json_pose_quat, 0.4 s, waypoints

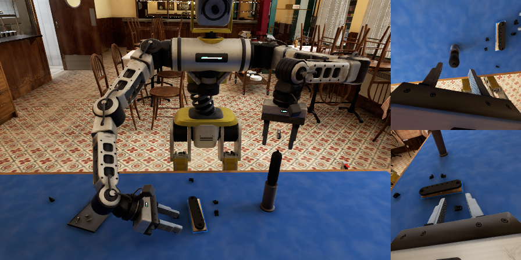R 501 -125 37, -15 84 -53, 99 17 0, 46. L 409 172 245, 0 0 -100, -34 -94 0, 62. Base. Camera 1024 -98 588, -90 4 -44, 4 100 2
{"right": {"position": [0.501, -0.125, 0.037], "rotation": [0.372, -0.563, -0.669, -0.313], "gripper": 0.046}, "left": {"position": [0.409, 0.172, 0.245], "rotation": [0.002, 0.985, -0.173, 0.002], "gripper": 0.062}, "base": [0.000, 0.000, 0.000]}

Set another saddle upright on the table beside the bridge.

{"right": {"position": [0.497, -0.125, 0.049], "rotation": [0.369, -0.565, -0.669, -0.312], "gripper": 0.037}}
